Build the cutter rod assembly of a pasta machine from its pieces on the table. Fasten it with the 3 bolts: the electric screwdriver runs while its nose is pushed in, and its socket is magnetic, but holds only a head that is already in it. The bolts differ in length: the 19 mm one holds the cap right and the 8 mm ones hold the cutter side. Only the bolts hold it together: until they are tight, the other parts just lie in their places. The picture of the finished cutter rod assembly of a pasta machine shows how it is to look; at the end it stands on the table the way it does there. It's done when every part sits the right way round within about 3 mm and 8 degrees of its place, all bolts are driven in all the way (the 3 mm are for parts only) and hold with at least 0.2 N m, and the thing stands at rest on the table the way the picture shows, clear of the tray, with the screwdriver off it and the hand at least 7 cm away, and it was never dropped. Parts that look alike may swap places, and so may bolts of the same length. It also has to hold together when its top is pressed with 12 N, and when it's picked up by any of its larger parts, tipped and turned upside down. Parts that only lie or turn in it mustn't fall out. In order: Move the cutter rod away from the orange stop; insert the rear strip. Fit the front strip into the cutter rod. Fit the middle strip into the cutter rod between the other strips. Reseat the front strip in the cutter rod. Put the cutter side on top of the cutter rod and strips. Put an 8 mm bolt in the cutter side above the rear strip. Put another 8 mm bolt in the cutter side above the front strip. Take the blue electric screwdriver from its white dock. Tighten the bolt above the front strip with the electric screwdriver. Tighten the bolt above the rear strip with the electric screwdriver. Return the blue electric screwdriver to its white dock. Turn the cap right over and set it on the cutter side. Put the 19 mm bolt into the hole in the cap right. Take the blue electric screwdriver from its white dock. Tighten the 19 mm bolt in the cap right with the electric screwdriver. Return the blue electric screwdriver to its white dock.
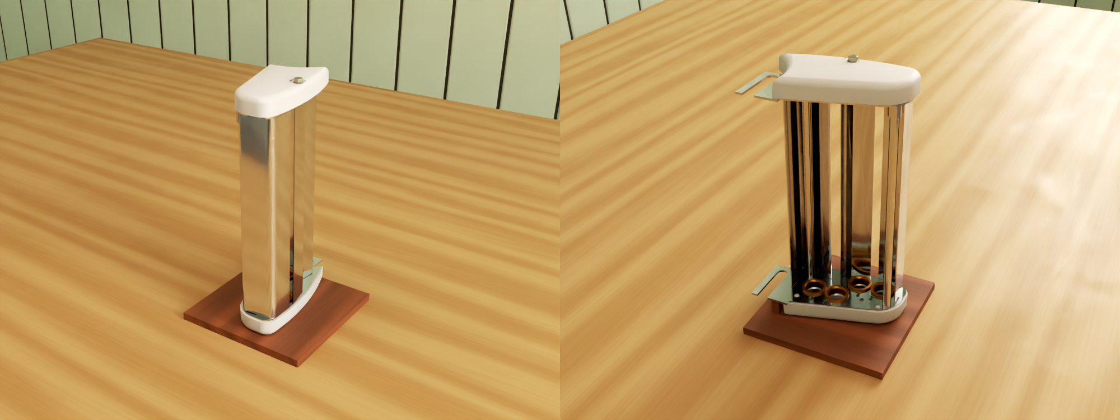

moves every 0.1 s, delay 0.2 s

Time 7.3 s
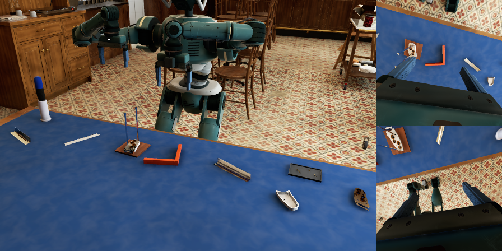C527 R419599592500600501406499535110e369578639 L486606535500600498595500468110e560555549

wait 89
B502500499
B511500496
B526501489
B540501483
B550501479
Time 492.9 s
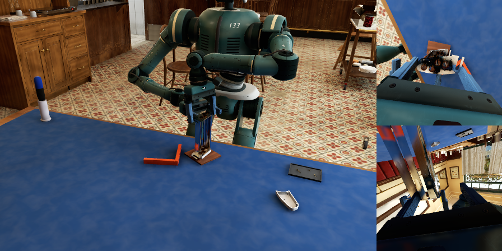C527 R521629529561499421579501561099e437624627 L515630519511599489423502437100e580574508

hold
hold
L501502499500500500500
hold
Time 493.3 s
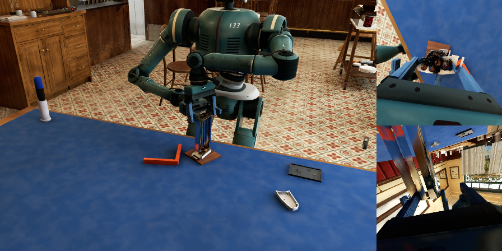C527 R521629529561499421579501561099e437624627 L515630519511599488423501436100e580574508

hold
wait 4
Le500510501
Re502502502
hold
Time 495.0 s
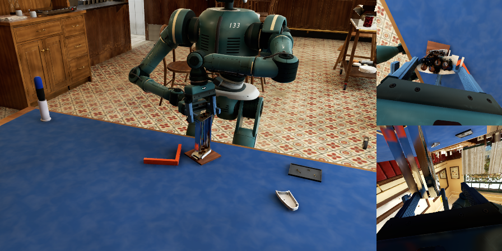C527 R519629532561499420580501561103e437624632 L515630519510599488423500436100e581576509

R513497511
R513496510499501500500
R513497510
R513498505
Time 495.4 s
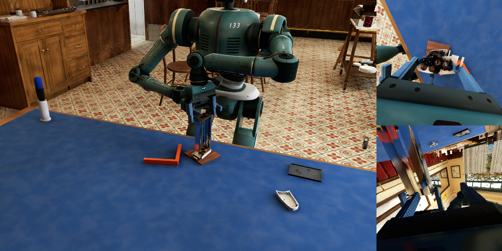C527 R523628536559498419581501559100e437624632 L515630519510599488423500436100e581576509

R512499499
R507500497
hold
hold
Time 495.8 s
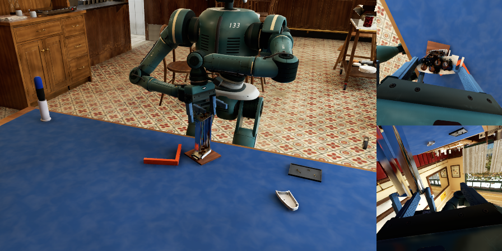C527 R528627538559497419581501559100e439625629 L515630519510599488423500436100e581576509

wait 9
R500500499
R501500498
hold
R501500499 L501502500
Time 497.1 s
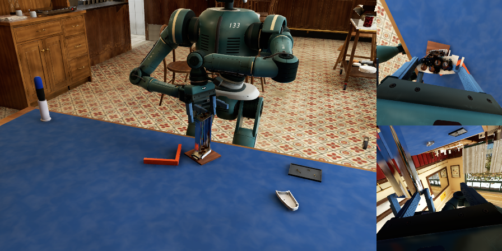C527 R528627538559497419581501559100e439625629 L515630519510599488423500436100e581576509

R501500498
hold
R501500499
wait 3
R501500498
hold
R501500499
hold
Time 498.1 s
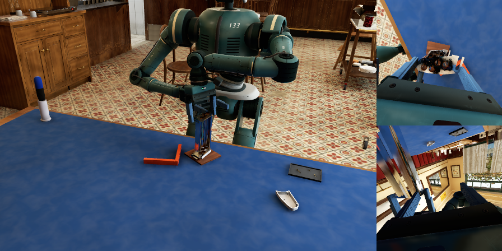C527 R529627537558497419581501558100e439625629 L515630518510599487423500436100e581576508

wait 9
R499500501
R496500505
R495500508
hold
hold
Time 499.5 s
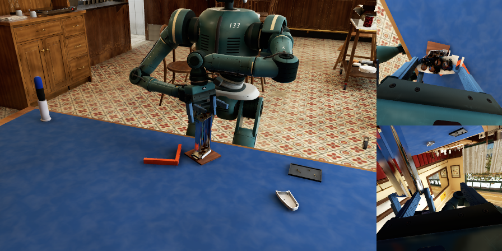C527 R527627539559498419581501559100e438625631 L515630519510599488423500436100e581576508

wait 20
L500502500
hold
hold
L499502499
hold
hold
L499502499
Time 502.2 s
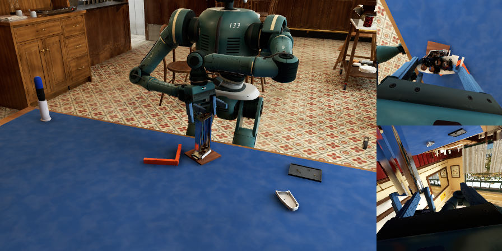C527 R527627539559497419581501559100e438625632 L515630518511599488423500436100e581576509

hold
L499502499
L499502499
L499502498
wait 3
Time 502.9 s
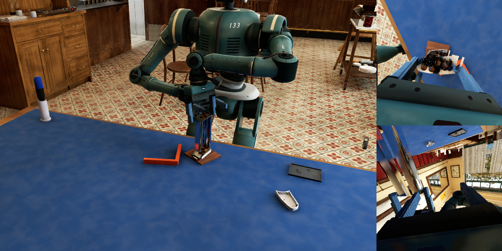C527 R527627539559497419581501559100e438625632 L515630518511599488423500436100e580576509

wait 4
Le499509501
Re501501502
hold
L500501499
hold
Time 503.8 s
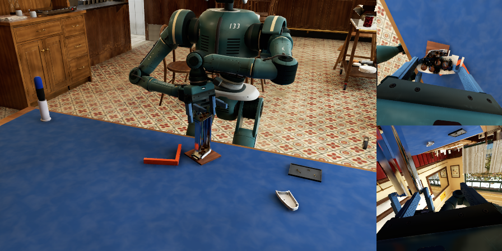C527 R527627539559497419581501559100e438625632 L515630518511599488423500436100e580578509

L499502499
hold
hold
L500502499
hold
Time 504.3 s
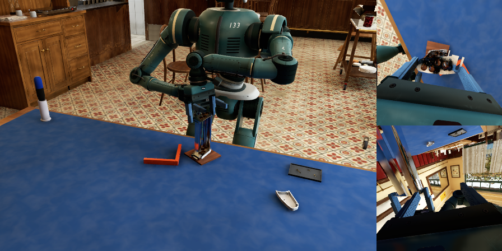C527 R527627539559497419581501559100e438625632 L515630518511599488423500436100e580578509

L500501499
hold
L500502499
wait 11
L499501499499500500500
hold
L500502499
hold
hold
hold
L500501499
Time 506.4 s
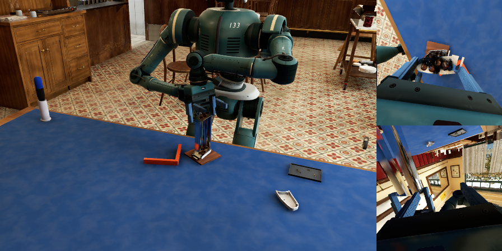C527 R527627539559497419581501559100e438625632 L515630518511599487423500436100e580578509

hold
hold
hold
Le500507501
L500502499
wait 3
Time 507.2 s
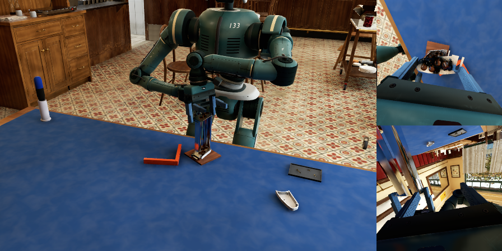C527 R527627539559497419581501559100e438625632 L515630518511599487423500436100e580579509

hold
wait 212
L500501500500500500507
L500501500500499500500
hold
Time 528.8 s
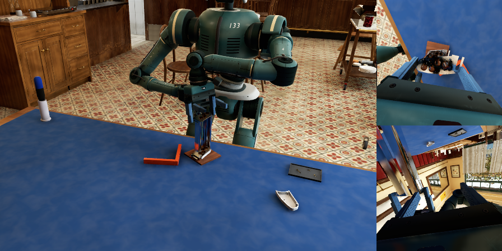C527 R527627539559497419581501559100e438625632 L515630518511599487423500436100e580579509

L500502500
L500502500500500501500
L501502500500500501507
hold
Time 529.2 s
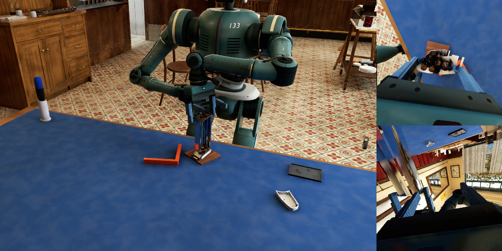C527 R527627539559497419581501559100e438625632 L515630518510599487423500436101e580579509

L501501500
hold
L500501500
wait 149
L500502500500500500514
R494500507
R487500518
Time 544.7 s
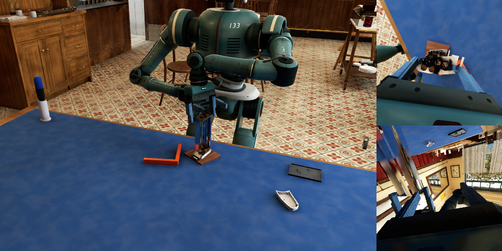C527 R527627539559497419581501559100e438625632 L515630518510599487423499436101e581579509

R478500521502499502500 L500495500
R471500518505496504500 L501489500
R472499505506494505500 L500488500e500488498
R481500493507495506500 L500490500
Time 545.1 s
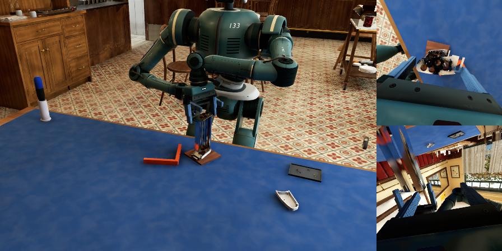C527 R520627546560501420580501560100e431618641 L515629518510599487423499436110e581579509

R486502486508496507500 L500491500e500486498
R487502484508497507500e479464467 L501491499
R485502481509499507500e484464467 L501485499501498500500e502480498
R485501477510500508500 L503478499501496501500e505474498
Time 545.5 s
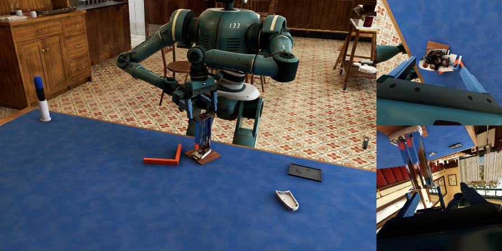C527 R512628543565515425575502566100e420602629 L515625518510599487423499436110e581573508

R486502478509502507500e491465467 L517483495502494502500e520477497
R489500482506502505500 L533493489503492502460
R495501490504501502500 L543504486504489502460
R498498495 L544509485504488503460
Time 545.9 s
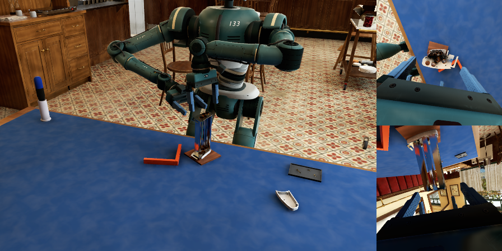C527 R506628534562531427576501565100e416588617 L520618517509599490428499431110e590565507

L544514486504487503460
L543515486504486502460
L543515485504484502460
L543515484503484503460
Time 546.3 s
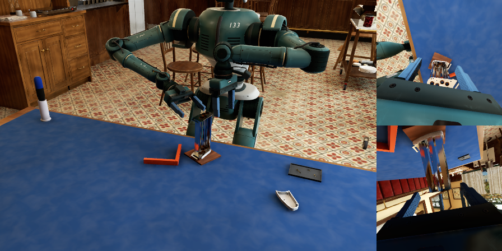C527 R505628532561533428576500565100e416587615 L539622511506600497442501418075e612569509

L543515483502484503500
L543515484502483502500e541500520
L544516484502483501500
L543515484501484501500
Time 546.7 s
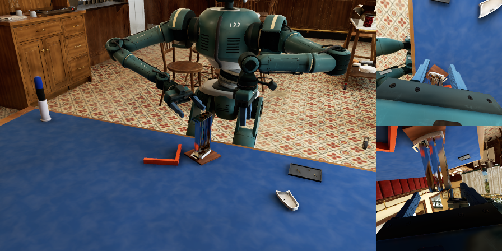C527 R505628532561533428576500565100e416587615 L558629504501600502464502407039e632571518

L544515484500484501500
R500500500 L544515483500484501500
L544516483499485501500
L543517484499485500500
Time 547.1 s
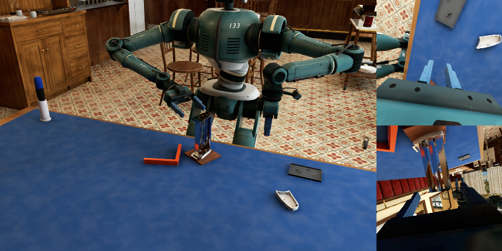C527 R505628532561533428576500565100e416587615 L577636498499600504488503401030e645571528

L539523486498487500500
L532530488498489500500
L521534492498491499500
L509534496499492499500
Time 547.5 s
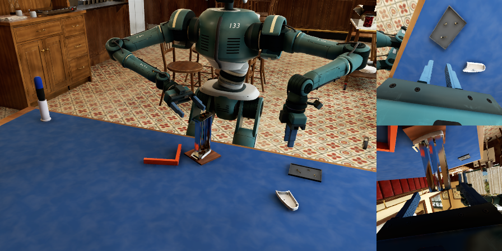C527 R505628532561533428576500565100e416587615 L594645492497600501508502400030e653572535

L502529498499494500500
L500523499499496500500
L500514500
hold
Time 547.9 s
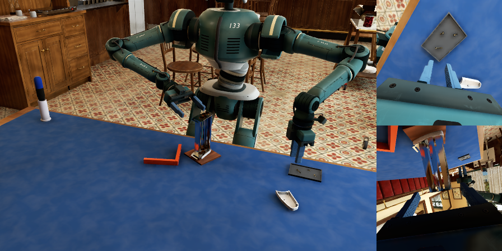C527 R505628532561533428576500565100e416587615 L598658490498600500519500402030e651575534

hold
hold
hold
hold
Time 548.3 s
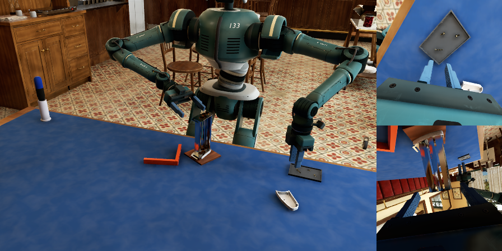C527 R505628532561533428576500565100e416587615 L598660490498600499520500402030e651575534

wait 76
L503500500500502499500
L511500501498509498500
L518501503497517497500
L521501504497523495500
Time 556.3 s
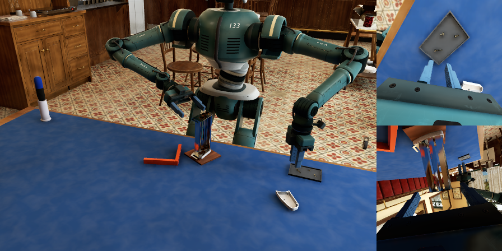C527 R505628532561533428576500565100e416587615 L600660490499600498514498401030e652575535

L520501503497526494500
L519501502498526494500
L519501502498526494500
L518501502498526494500
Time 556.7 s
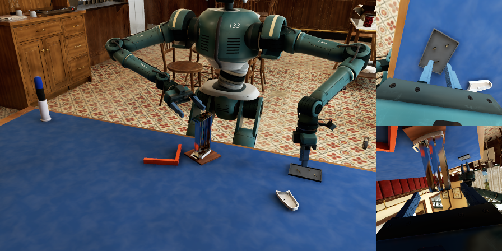C527 R505628532561533428576500565100e416587615 L609661491506600493478495403030e655573539

L517503502499524494500
L514506502500521494500
L511509501500518495500
L505511500500514496500
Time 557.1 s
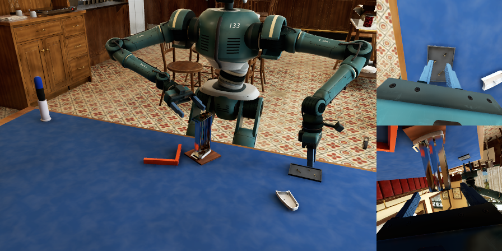C527 R505628532561533428576500565100e416587615 L616662492511599489444497417030e658572543

L502510500500510497500
L500506500
L500502500
hold
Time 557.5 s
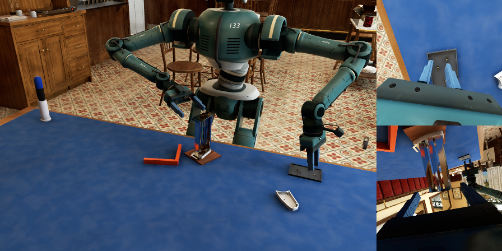C527 R505628532561533428576500565100e416587615 L618666492513598487432500427030e657573542

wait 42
L500502500500501500480
L500507500
L500510501499502500500e497500496
L499509501
